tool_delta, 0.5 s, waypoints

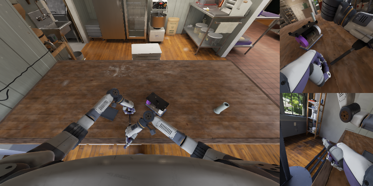R -63 682 118, -16 86 -48, -94 -28 -19, 0, tips 67 95 80, 22 39 73, 5 32 59, -11 30 56, -28 39 69. L -82 703 332, 3 94 -35, -100 0 -9, 0, tips 19 -40 105, 19 -53 107, 6 -45 63, -10 -43 56, -22 -42 51. Base. Head 0 52. Camera 698, 0 79 61, 100 0 0

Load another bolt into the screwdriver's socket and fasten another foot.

R498499503500500500500t497501500i500501498m500502498r500501498l499500498 L500501503500500500500t501486490i503514490m500500500r500500500l500500499 B500500500 E500500
